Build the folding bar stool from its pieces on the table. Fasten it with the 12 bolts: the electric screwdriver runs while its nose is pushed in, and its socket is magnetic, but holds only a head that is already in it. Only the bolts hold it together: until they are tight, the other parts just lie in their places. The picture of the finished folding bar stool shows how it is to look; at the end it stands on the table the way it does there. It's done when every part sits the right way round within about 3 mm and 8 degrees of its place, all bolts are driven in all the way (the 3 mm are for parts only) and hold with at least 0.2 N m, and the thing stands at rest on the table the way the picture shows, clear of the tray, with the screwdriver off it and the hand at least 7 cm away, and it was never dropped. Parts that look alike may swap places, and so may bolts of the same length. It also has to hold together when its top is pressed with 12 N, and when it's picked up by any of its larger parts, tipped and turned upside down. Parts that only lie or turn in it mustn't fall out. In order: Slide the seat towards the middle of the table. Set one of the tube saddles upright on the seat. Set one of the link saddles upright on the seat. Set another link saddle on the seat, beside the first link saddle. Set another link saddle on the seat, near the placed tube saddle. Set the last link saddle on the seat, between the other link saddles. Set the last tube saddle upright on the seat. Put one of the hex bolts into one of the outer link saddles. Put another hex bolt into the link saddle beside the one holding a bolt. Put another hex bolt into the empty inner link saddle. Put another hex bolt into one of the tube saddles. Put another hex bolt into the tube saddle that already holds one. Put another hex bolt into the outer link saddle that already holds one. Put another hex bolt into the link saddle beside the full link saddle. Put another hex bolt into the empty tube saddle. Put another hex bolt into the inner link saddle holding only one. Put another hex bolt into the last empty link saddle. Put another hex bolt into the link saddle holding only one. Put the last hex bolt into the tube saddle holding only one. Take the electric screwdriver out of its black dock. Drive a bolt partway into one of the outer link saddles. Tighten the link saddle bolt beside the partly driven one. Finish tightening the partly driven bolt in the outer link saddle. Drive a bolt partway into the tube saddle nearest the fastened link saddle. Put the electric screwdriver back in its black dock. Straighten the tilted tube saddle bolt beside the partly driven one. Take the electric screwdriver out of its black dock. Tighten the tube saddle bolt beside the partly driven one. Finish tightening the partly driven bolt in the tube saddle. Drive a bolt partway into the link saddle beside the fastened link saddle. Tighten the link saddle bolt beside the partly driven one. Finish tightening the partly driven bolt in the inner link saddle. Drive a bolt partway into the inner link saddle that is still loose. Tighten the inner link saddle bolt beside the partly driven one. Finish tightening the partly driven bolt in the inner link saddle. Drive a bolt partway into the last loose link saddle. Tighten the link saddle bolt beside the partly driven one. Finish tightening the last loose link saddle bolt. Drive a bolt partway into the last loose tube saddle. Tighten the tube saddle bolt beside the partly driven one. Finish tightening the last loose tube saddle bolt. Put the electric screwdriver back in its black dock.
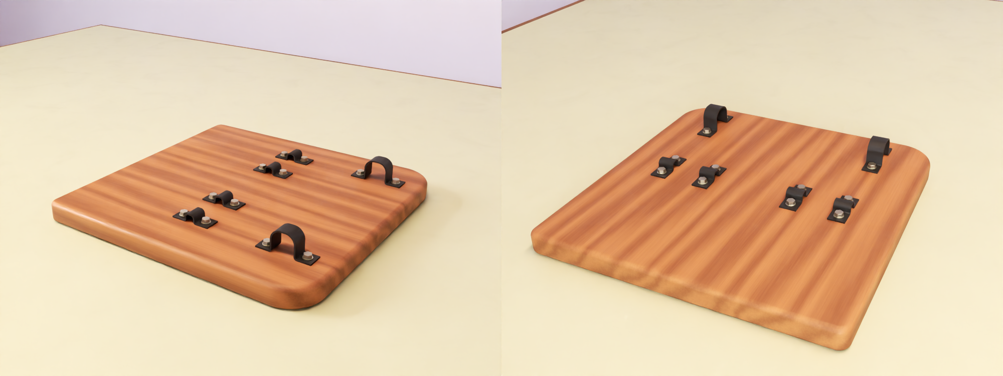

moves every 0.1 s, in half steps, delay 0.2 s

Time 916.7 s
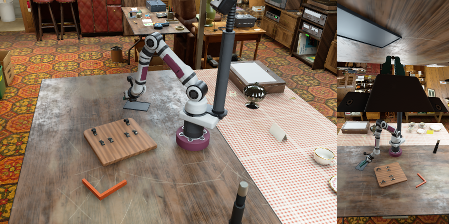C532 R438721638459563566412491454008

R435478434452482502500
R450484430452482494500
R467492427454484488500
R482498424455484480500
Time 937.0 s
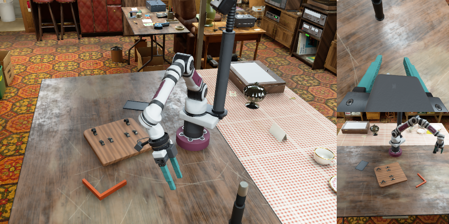C532 R512691436538591481463496407052

R604478482499490494500
R605478486499490494500
R604478492499490494500
R603480498499490494500
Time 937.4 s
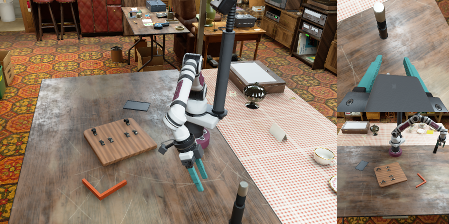C532 R534686432542589484470497405052

R602480500500490492500
R597482505502490492500
R586484509501490494500
R564500508
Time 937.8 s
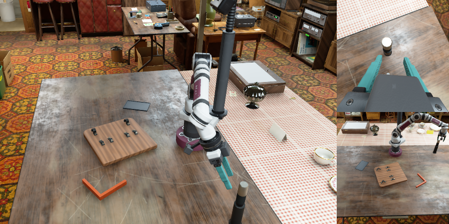C532 R555682431546588487476498403052

R540516505501496496500
R520516502
hold
hold
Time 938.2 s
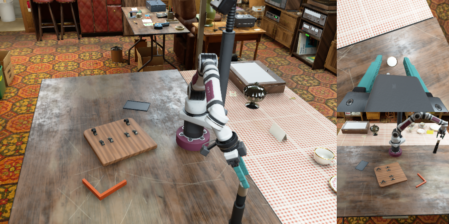C532 R567683433549587490481499402052

R500500500
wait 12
R502512498
R505526497
R506540499
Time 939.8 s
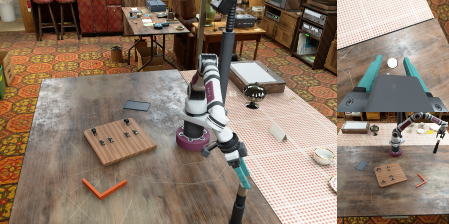C532 R568683433549586490481499402052

R506552501
R504560501
R504560499
R504556501
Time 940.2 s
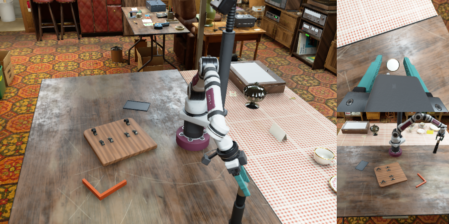C532 R569693432549586490481500402052

R502548500
R500538500
R498528500
R498518500
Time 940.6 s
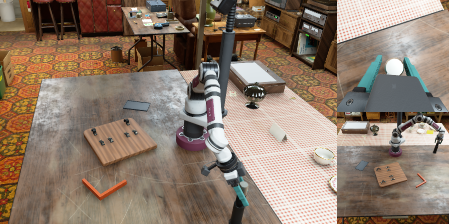C532 R570704432549586490481500402052

hold
hold
hold
hold
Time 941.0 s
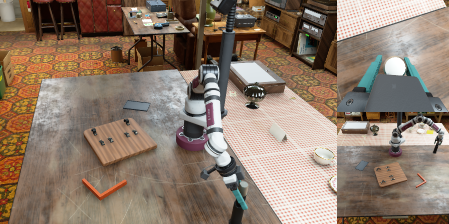C532 R569707432549586490481499402052

R500500500500500500460
R500500500500500500460
R500500500500500500460
R500500500500500500466
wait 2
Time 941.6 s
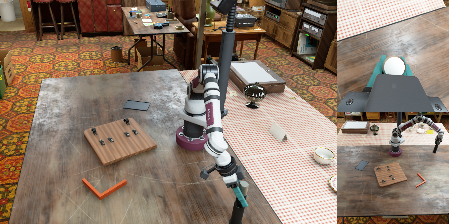C532 R569707432549586490481499402032

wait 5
R500494500
R502482500
R502464500
R500448500
R498438500
R500432498
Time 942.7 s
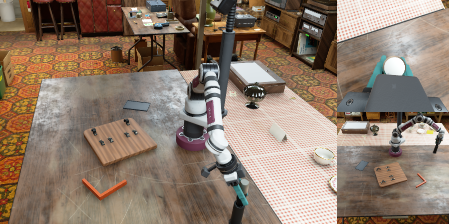C532 R570703432549587490481499402032

R500428500
R500426500
R500428500
R500436500
